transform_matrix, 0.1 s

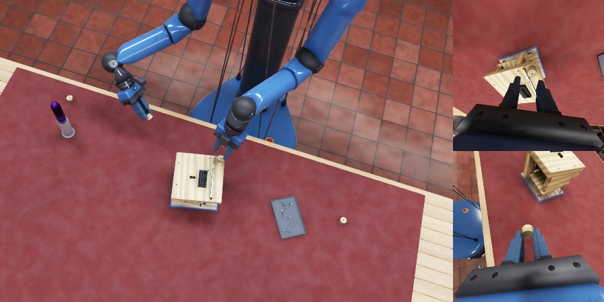R 431 -342 109, 36 63 -69, 93 -14 35, 22. L 514 -31 185, 30 -15 -94, 32 95 -5, 33. Base. Camera 1170 51 1660, -41 -4 -91, -29 95 9
right matrix: -0.128 0.925 0.357 0.431 0.764 -0.138 0.630 -0.342 0.632 0.353 -0.689 0.109; gripper: 0.022
left matrix: -0.901 0.316 0.299 0.514 0.283 0.947 -0.150 -0.031 -0.330 -0.050 -0.943 0.185; gripper: 0.033
base: 0.000 0.000 0.000

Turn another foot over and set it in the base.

right matrix: -0.152 0.889 0.432 0.434 0.583 -0.273 0.766 -0.303 0.798 0.368 -0.476 0.125; gripper: 0.012
left matrix: -0.894 0.388 0.225 0.509 0.303 0.892 -0.336 -0.044 -0.331 -0.232 -0.915 0.196; gripper: 0.038
